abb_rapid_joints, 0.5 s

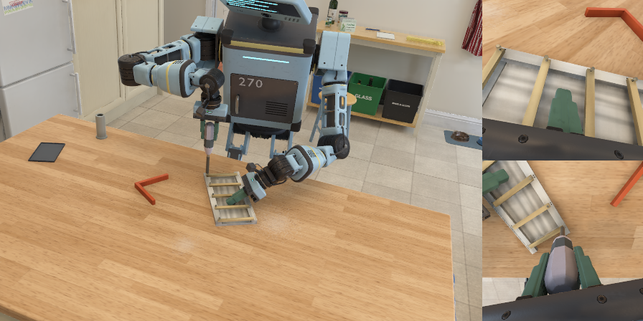R joints 103 41 -82 123 88 -96 79, 385 -155 950, -6 -1 -100, 3 -100 1, 33. L joints 50 12 -43 85 56 -53 142, 522 -45 779, 27 -74 -61, -94 -34 0, 0. Torso joints 441. Base. Camera 1815 101 1665, -87 -8 -48, -14 99 8
T_ROB_R: MoveAbsJ [102.6,41.4,-82.2,122.6,88.0,-96.1,79.3], vmax, fine, tool0;
T_ROB_R: g_MoveTo 33.1;
T_ROB_L: MoveAbsJ [49.6,11.7,-42.6,84.8,55.8,-53.0,141.9], vmax, fine, tool0;
T_ROB_L: g_MoveTo 0.0;
Set_torso [441.3];
Set_base [0.0,0.0,0.0];

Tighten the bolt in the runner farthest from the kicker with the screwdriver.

T_ROB_R: MoveAbsJ [102.4,42.8,-82.3,127.7,84.8,-95.4,68.3], vmax, fine, tool0;
T_ROB_R: g_MoveTo 0.3;
T_ROB_L: MoveAbsJ [49.6,11.6,-42.7,84.3,55.6,-53.2,141.9], vmax, fine, tool0;
Set_base [-0.1,-0.1,0.0];
